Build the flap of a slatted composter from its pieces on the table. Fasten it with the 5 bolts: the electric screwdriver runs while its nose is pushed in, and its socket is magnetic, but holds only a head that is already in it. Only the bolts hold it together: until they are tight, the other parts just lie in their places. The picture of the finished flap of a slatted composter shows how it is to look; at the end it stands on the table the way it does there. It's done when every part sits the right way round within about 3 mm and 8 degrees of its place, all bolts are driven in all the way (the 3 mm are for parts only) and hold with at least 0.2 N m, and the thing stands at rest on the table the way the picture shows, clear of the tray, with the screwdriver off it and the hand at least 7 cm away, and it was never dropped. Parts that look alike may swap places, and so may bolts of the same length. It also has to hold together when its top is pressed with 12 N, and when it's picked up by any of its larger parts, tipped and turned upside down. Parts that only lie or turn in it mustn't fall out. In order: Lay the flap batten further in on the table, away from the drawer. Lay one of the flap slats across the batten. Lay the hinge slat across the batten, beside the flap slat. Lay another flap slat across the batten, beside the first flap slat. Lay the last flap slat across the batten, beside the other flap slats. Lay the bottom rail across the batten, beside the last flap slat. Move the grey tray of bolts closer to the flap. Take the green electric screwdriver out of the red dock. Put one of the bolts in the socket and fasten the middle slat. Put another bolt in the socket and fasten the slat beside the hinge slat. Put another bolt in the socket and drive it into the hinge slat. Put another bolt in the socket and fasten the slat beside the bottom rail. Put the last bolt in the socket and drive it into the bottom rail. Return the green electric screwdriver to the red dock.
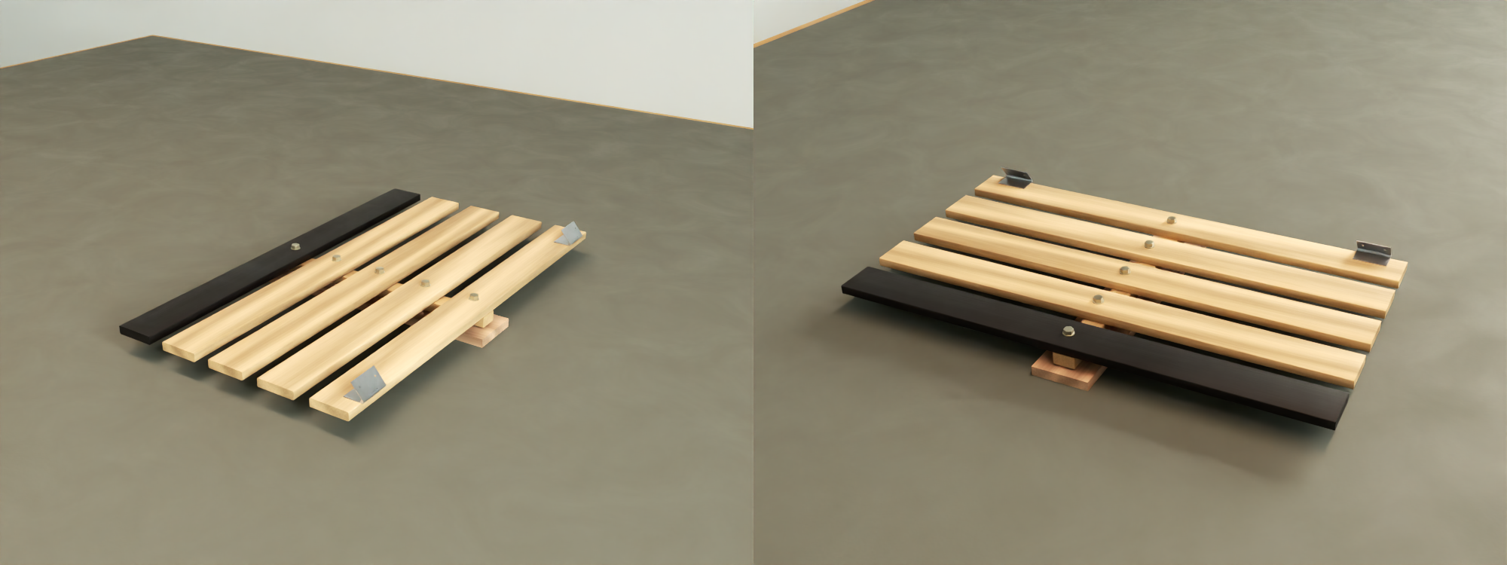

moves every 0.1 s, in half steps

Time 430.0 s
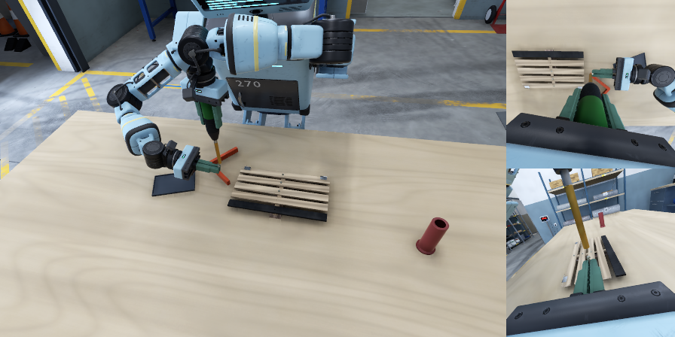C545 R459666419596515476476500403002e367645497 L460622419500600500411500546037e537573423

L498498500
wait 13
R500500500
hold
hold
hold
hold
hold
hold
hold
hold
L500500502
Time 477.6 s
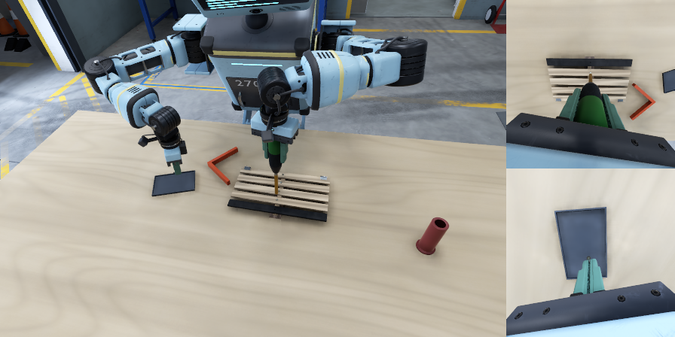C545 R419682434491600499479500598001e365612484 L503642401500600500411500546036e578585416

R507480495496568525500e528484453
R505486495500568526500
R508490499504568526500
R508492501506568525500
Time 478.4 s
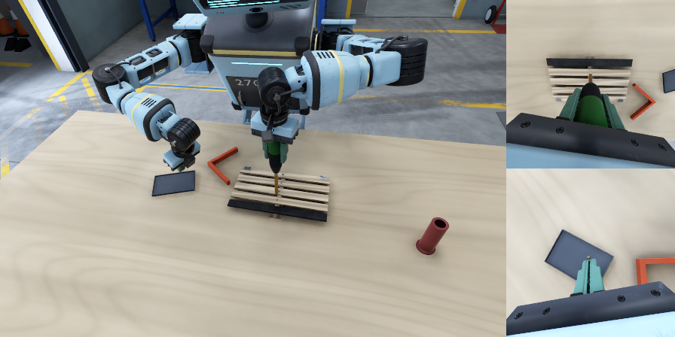C545 R422677434469589533573499569001e380610464 L503642401500600500411500546036e578585416

R516494501519568515500e535484468
R517492503520568513500e530486475
R518488501522568510500
R521492503523566506500
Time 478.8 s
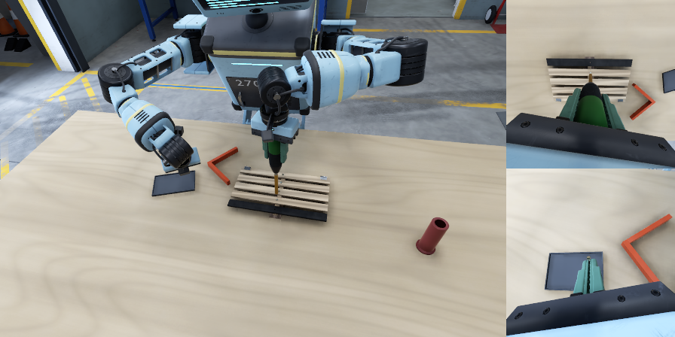C545 R426675434485579559597500524001e387607458 L503642401500600500411500546036e578585416

R521494503525566504500e505518495
R522492498524566500500
R526492496524568498500
R526490496523566494500
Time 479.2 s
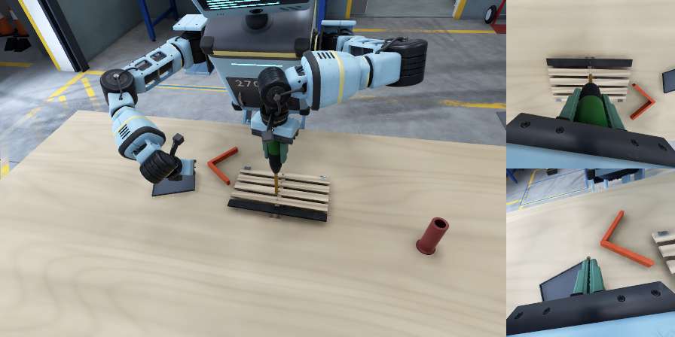C545 R432673434519567572597500474001e387612458 L503642401500600500411500546036e579585416

R527490493523564490500
R527492491522564488500
R527492489520564486500
R526490487518562485500 L485490507
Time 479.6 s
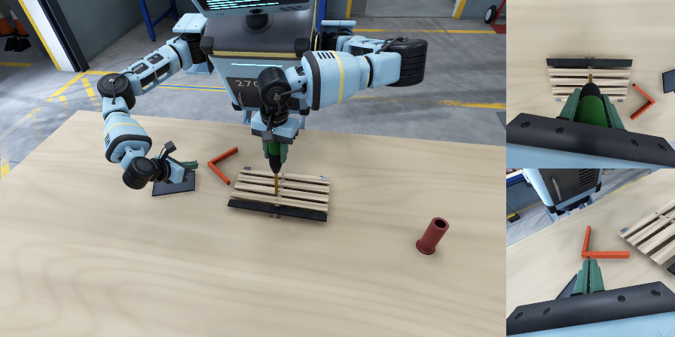C545 R438671432557552563574500433001e381618464 L503642401500600500411500546036e579585416

R526490487515562483500 L464476516
R526492485513560482500e456548564 L442462526
R528492483511560480500e458564572 L428452531
R525492481509558480500e462564577 L421446534
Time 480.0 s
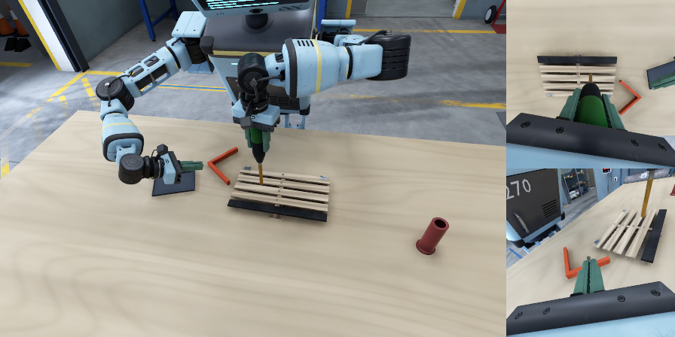C545 R444670428586537535538500407001e372627477 L490634407500600500411500546036e568581416

R525492481505556481500e469562578 L421446536
R527490479503556479500e477554577 L421444536
R529490479501554480500e484550574 L423446535
R539490477499550482500e494550560 L424458533
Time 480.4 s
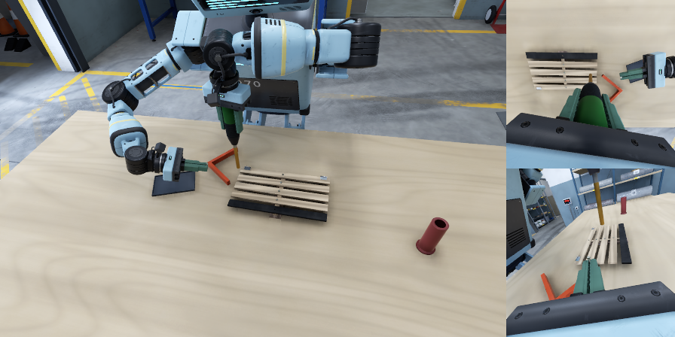C545 R449667424597523498498500400001e366639493 L472622415500600500411500546036e551575419

R551492477497542484500 L426478529
R551494479498532488500 L439496521
R544494484497522492500 L453506512
R529498491497512494500 L475508506
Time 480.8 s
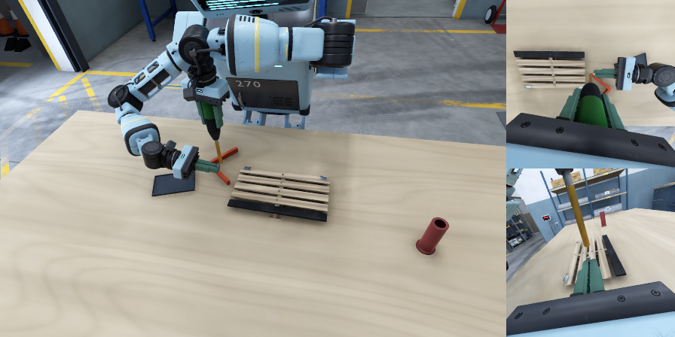C545 R459666420596515477477500403001e367646498 L460622419500600500411500546036e538574422

hold
L500500500
hold
hold
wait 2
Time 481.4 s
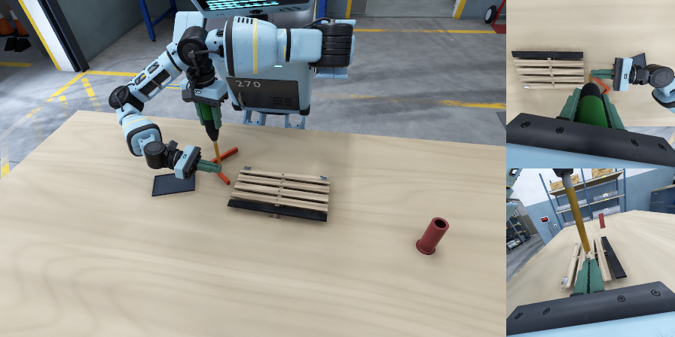C545 R460666419596515476476500403001e368647498 L460623419500600500411500546036e537575422

hold
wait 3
R502500500500502500500
hold
R500500502
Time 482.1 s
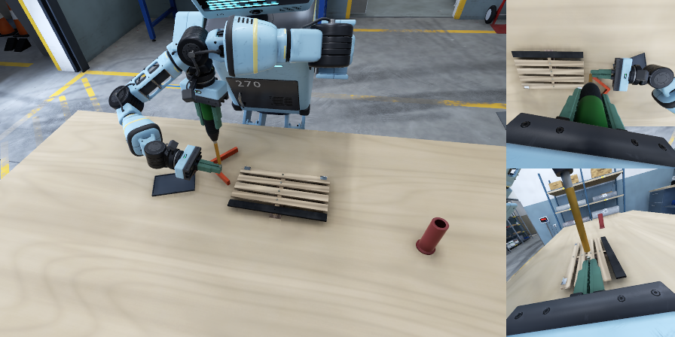C545 R460666419596515476475500403001e368647498 L460623419500600500411500546036e537575422

hold
hold
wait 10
Le500492502
Re502504502 L498502502
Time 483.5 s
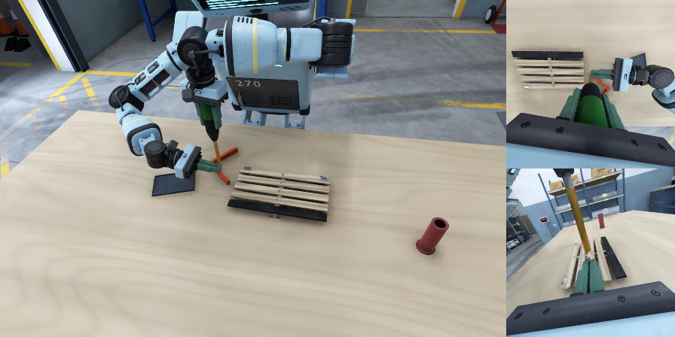C545 R460666420596515476475500403001e368646498 L460623419500600500411500546036e537574422

L498508502
R500500500 L498510502
L498504500
L498504500
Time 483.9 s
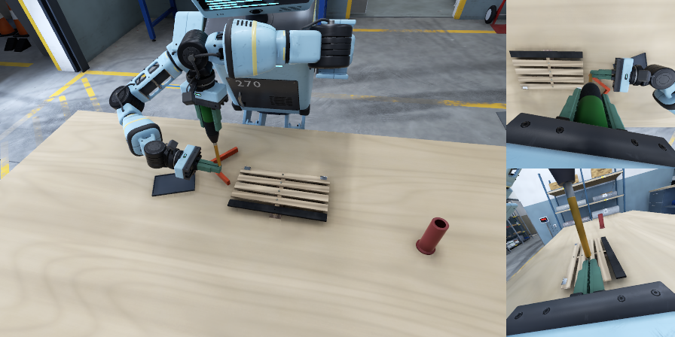C545 R460666419596515476475500403001e368647498 L460625419500600500411500546036e537575422

L500504500
L500504500
hold
L500502500
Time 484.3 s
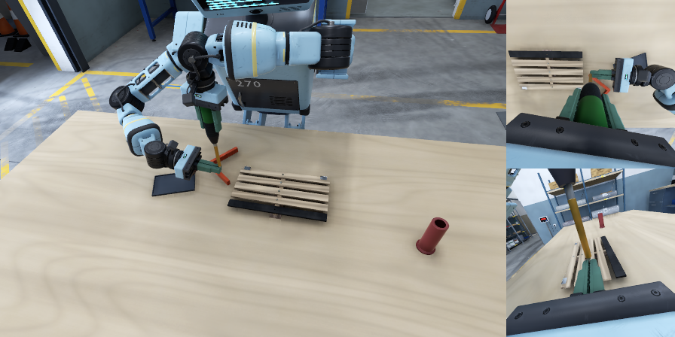C545 R460666419596515476475500403001e368647498 L460626419500600500411500546036e536576422

L500502500500504500500
L500502500500516500500
L500502500500526500500
L500502502500528500500
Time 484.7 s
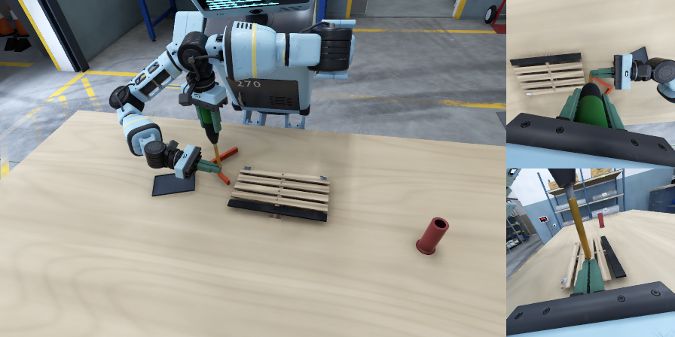C545 R460666419596515476475500403002e368647498 L459626419500600500418500557036e536577421

L500502502500530500500e502500500
L500500502500530500500
L500500500500530500500
L500502500500530500500
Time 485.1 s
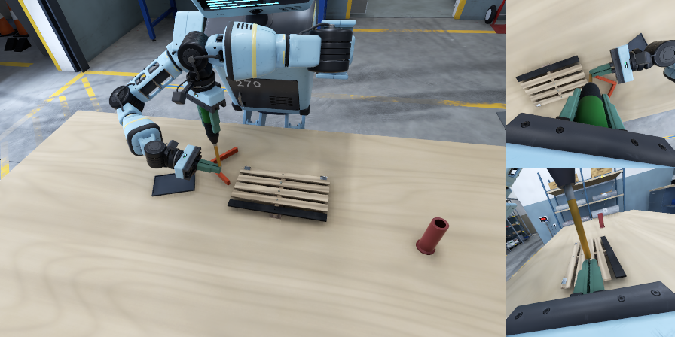C545 R460666419596515476475500403002e368647498 L459626419500600500433500574036e536577421

L500502500500530500500
L500502502500530500500
L500502502500530500500
L500502500500530500500
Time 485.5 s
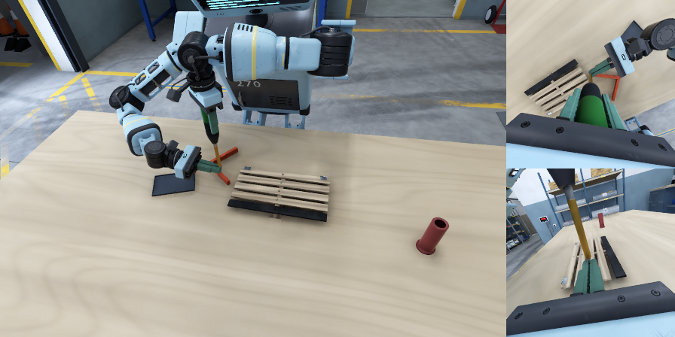C545 R460666419596515476475500403002e368647498 L459626419500600500451500587036e536579420

L500502500500528500500
L500500500500528500500e500500500
L500500500500530500500
L500498500500530500500
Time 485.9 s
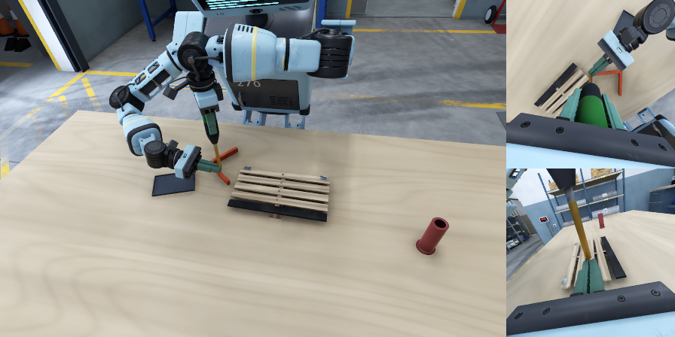C545 R460666419596515476475500403002e368647498 L459626419500600500472500596036e536580420

L500500500500530500500
L500500500500530500500
L500500500500530500500
L500500502500530500500
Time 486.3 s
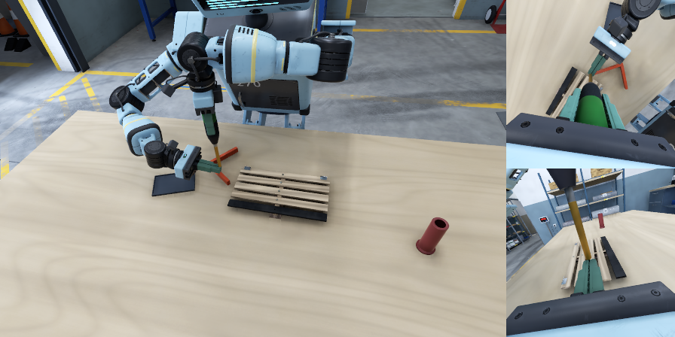C545 R460666419596515476475500403001e368647498 L459626419500600500494500600036e536581419

L500498502498528500500
L500498500500528500500e502498500
L500498500500530500500
L500500500500530500500
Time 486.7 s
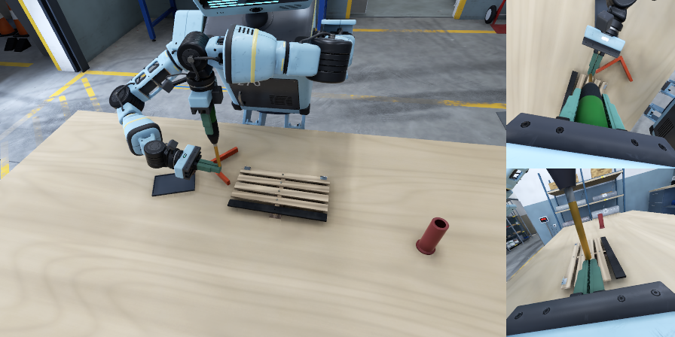C545 R460666419596515476475500403002e368646498 L459626419500600500516500599036e536582419

L500500500500526500500
L500498500
hold
hold
hold
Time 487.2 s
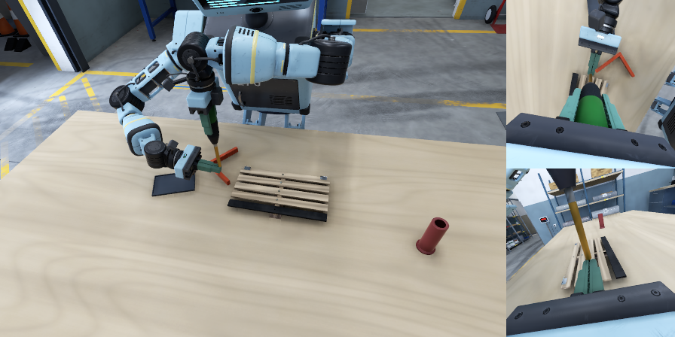C545 R460666419596515476475500403001e368646498 L459626419500600500524500597036e536583419

hold
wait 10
R500500502500500500514
R500500502500500500511
R500500500
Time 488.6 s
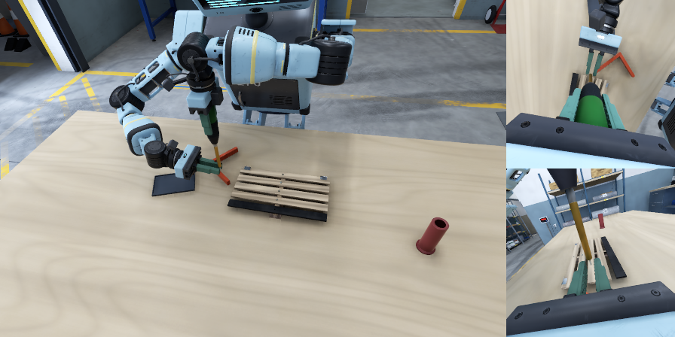C545 R460666420596515476475500403011e368646499 L459626419500600500524500597036e536583419

hold
hold
hold
L510498498500494500500
L527496493500478500500
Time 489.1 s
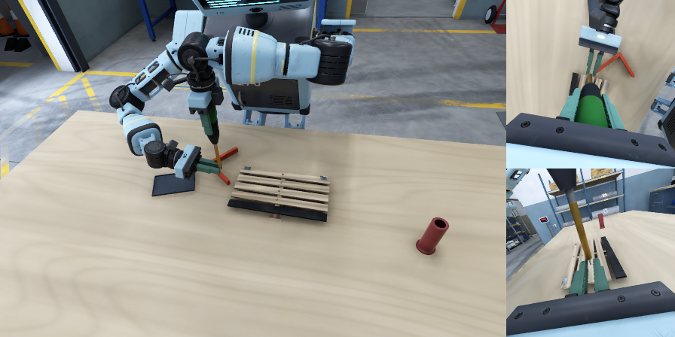C545 R460666420596515476475500403011e368647498 L460626419500600500523500597036e536583419

R510504498501500504500 L548498482500460500500
R525514494502500510500 L562506469500444500500e563494487
R544520486503500516503 L568518458500436500500
R561524477506500521500 L569524450500432500500
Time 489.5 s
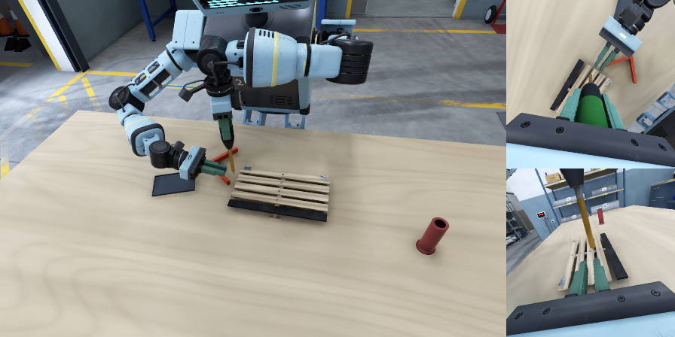C545 R465669418595521476475500403015e369645494 L472628413500600499484501599036e549582416

R572524469506500525494 L566526448500432500500e566508493
R575520465507500527500 L566524448500432500500
R575518465507500527494 L565522450500432500500
R577518463507500527500 L565518450500432500500e559504500
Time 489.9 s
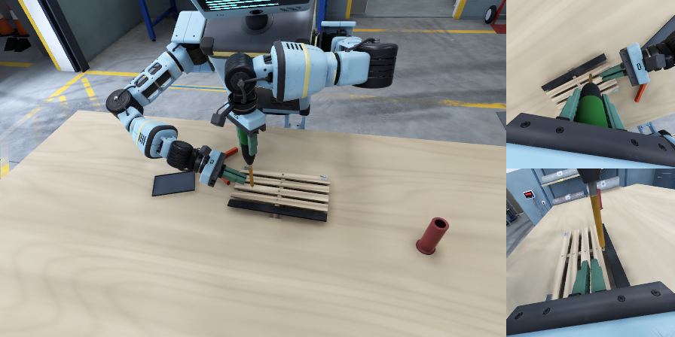C545 R481673411589540478476500403005e376638475 L486634402500600499438500578036e562585414

R577522465507502527495 L565524454500436500500
R573520465506502525500 L558528462500446500500
R564522471506500521500e573446429 L548532472500462500500
R549528479504500513500 L530530485500482500500
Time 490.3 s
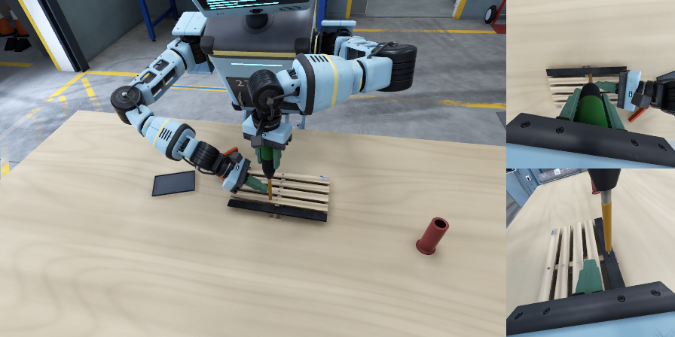C545 R497678404580556480476500403000e392625457 L499640393500600499412500548036e573587415

R532530486501502508500 L513522494
R521526492 L504510499
R511516496500500500500
R504510501
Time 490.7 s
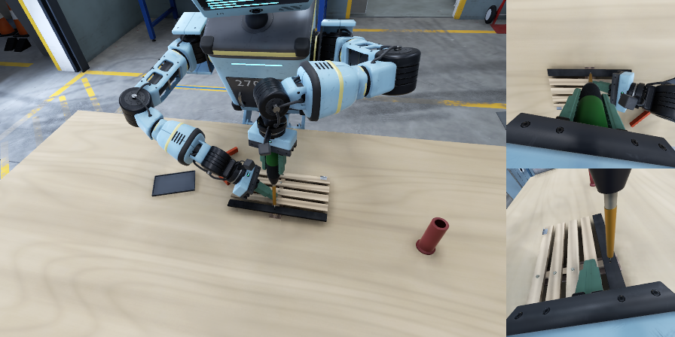C545 R502684402578559480475500403000e398626453 L501644393500600499411500546036e575589414

L500496500500498500500
hold
hold
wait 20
L500500500
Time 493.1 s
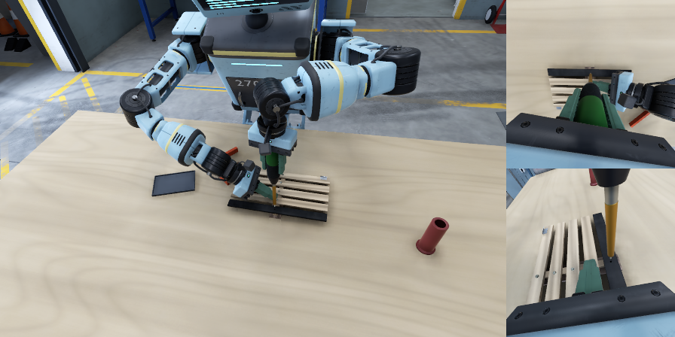C545 R502684402578559480475500403000e398626453 L501644392500600499411500545036e575589414

L500504500
L500508500
L500508500
L500506500
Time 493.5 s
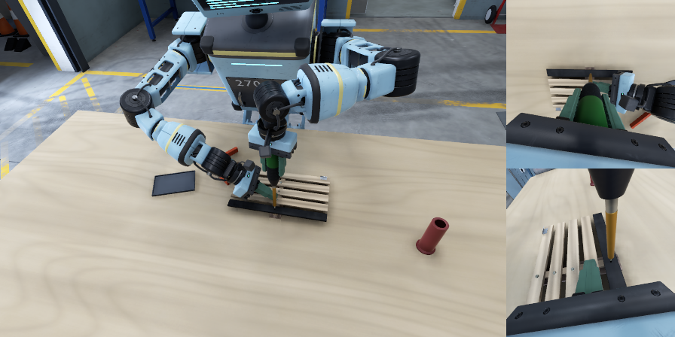C545 R502684402578559480475500403000e398626453 L501646392500600499411500545036e575590414

L498504500e498496500
L498504500
L498502500
L500504500
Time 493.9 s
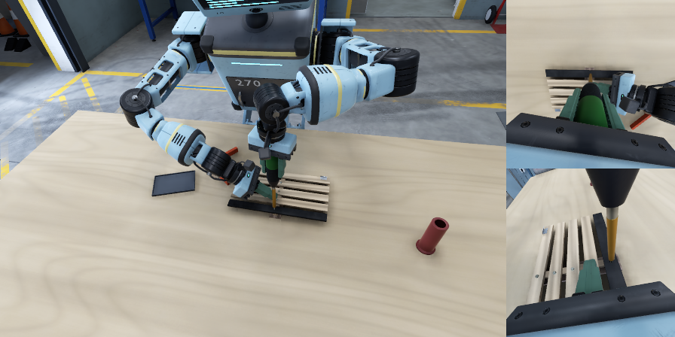C545 R502684402578559480475500403000e398626453 L500647392500600499411500545036e575590414

hold
L500502502
L500504500
L502508500
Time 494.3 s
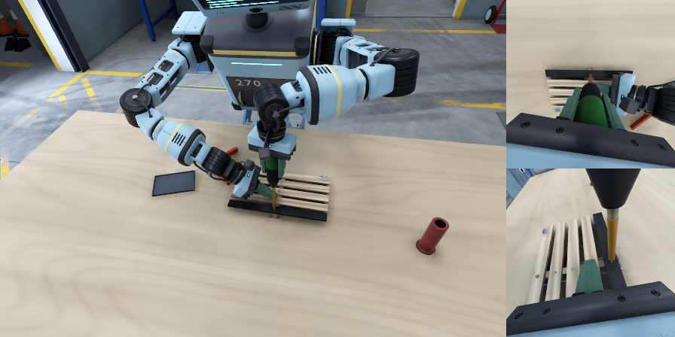C545 R502684402578559480475500403000e398626453 L500647392500600499411500545036e575590414

L502510500
L500512500
L500498500
hold
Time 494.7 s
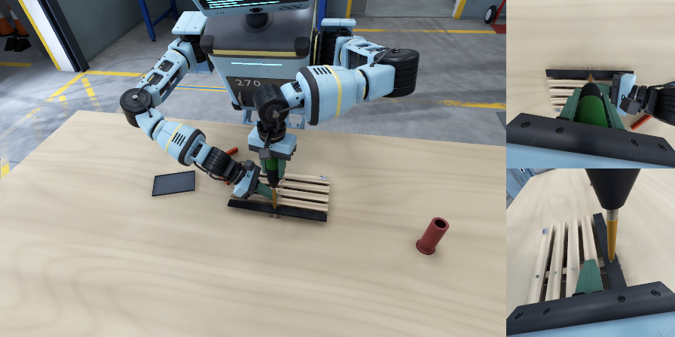C545 R502684402578559480475500403000e398626453 L501647392500600499411500545036e575590414

hold
hold
hold
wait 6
R500502500
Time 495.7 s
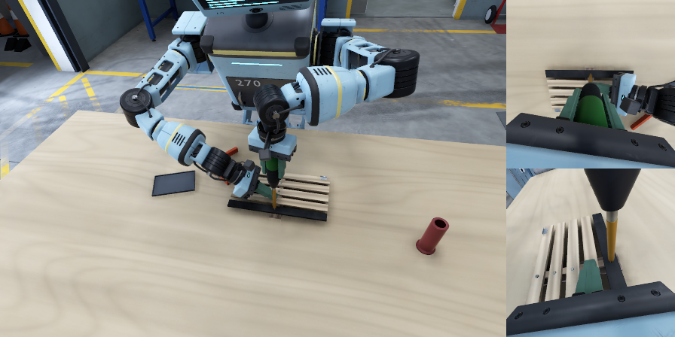C545 R502684402578559480475500403000e398626453 L501647392500600500411500545036e575591414

R500506500 L500500500
R500510500 L500502500
R500510500 L500504500
R498512500 L500502500
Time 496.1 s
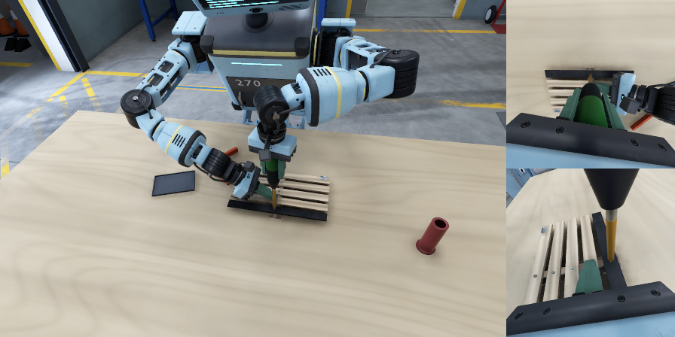C545 R502685402579558480475500403000e399627453 L501648392500600499411500545036e575591414

R498514500 L500506500
L500508500
L500510500
L500514500
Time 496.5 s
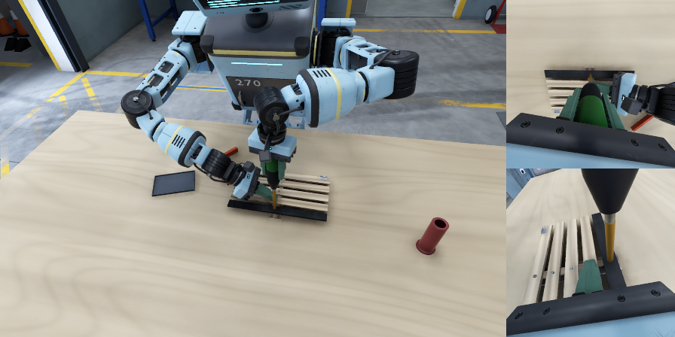C545 R502685401579558480475500403000e398628453 L501649393500600499411500545036e575592414

L500516500
hold
hold
L500512498
